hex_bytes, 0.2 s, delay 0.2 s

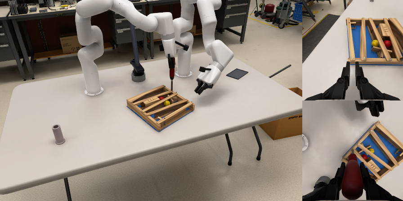R 99 593 1344, 14 99 -3, -20 0 -98, 34. L 249 714 1232, -64 60 -47, -59 -1 80, 12. Camera 833, -2 53 85, 100 4 0

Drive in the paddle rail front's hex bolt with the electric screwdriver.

8017F57DC800800800FFF800800800800800800DC9
